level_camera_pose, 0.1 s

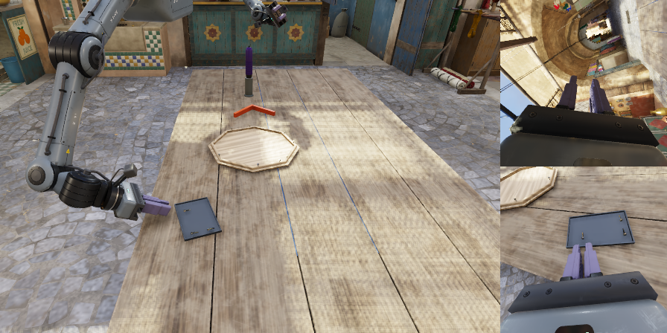R -223 557 669, 74 56 37, 45 0 -89, 10. L 118 184 1422, 4 -21 -98, 60 79 -14, 27. Base. Camera 595, 0 54 84, 100 -1 0
R444639417574556537545500411010 L530546606504479402560579486027 B500500500

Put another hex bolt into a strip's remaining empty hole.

R445639418574556537545500411010
